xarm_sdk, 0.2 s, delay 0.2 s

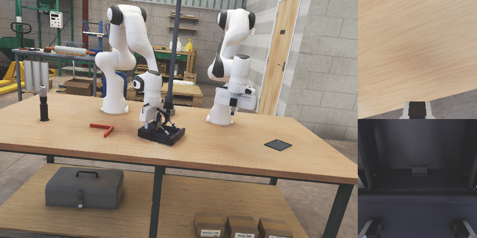R 419 -76 57, 1 1 -100, 93 -36 0, 76. L 499 338 189, 0 0 -100, 35 94 0, 0. Camera 1781 46 527, -95 2 -30, -1 99 10
right.set_servo_cartesian([418.7, -75.8, 57.5, 179.9, -0.6, 69.1])
right.set_gripper_position(807)
left.set_servo_cartesian([499.3, 338.5, 189.2, 180.0, 0.2, 159.8])
left.set_gripper_position(0)

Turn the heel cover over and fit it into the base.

right.set_servo_cartesian([419.9, -76.5, 52.0, 180.0, -0.1, 70.3])
left.set_servo_cartesian([499.3, 338.5, 189.1, 180.0, 0.2, 159.8])
